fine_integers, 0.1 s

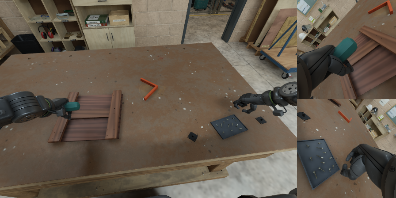R 459 -497 68, 0 0 -100, 77 64 0, 4, tips 14 27 91, 15 51 91, 6 36 62, -8 34 55, -18 33 50. L 490 282 123, -1 -2 -100, -100 7 1, 0, tips 14 -25 105, 17 -31 98, 5 -36 69, -9 -32 67, -19 -31 65. Base. Camera 131 -10 594, 65 -8 -76, -12 -99 0
45866,-49699,6806,13263,28471,32,356,1447,2742,9076,1498,5099,9144,551,3615,6220,-816,3353,5512,-1779,3290,5003,49030,28159,12322,21250,-22801,159,0,1442,-2456,10500,1655,-3079,9794,495,-3626,6879,-851,-3244,6690,-1933,-3138,6544,0,0,0

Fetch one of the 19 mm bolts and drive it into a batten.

45533,-48276,6623,12391,28873,32,401,1456,2749,9076,1487,5123,9220,549,3619,6234,-819,3357,5527,-1755,3295,4973,49025,28158,12454,21269,-22819,123,0,1719,-4624,9880,1938,-1647,8765,510,-3690,6237,-868,-3389,5502,-1800,-3322,5024,1,10,1
